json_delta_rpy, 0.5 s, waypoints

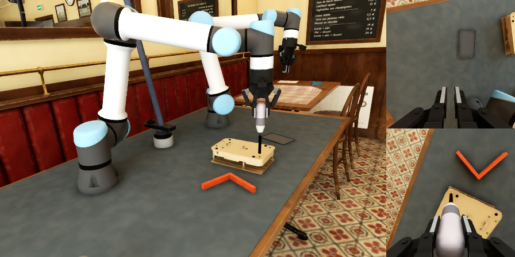R 541 -34 1008, -1 2 -100, -89 -45 0, 33. L 428 538 1092, -1 -26 -97, -29 -93 25, 11. Camera 913 -887 1257, -59 74 -32, 79 61 -6

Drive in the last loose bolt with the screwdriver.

{"right": {"position": {"x": -2.0, "y": 6.4, "z": -5.8}, "rotation": {"roll": -0.5, "pitch": 0.0, "yaw": 0.0}, "grip": 0.27}}
